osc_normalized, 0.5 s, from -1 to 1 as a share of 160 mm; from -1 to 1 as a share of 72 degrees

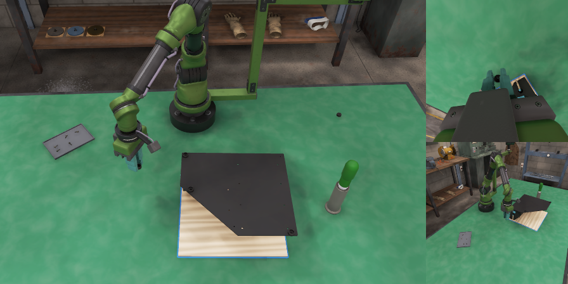R 322 -177 132, 0 0 -100, -87 49 0, 17. Camera 1041 -29 1005, -67 7 -74, 8 100 3

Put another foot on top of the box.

[0.513, 0.483, 0.162, -0.001, 0.001, 0.421, 0.99]
